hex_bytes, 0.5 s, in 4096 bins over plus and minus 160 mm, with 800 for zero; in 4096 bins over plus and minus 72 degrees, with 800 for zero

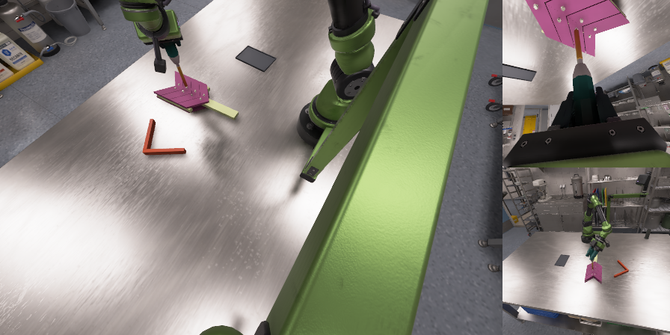R -240 335 550, -17 71 68, -97 0 -24, 36. Camera 1282, 0 92 40, 100 0 0

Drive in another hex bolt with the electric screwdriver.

85A807859800800800FBF
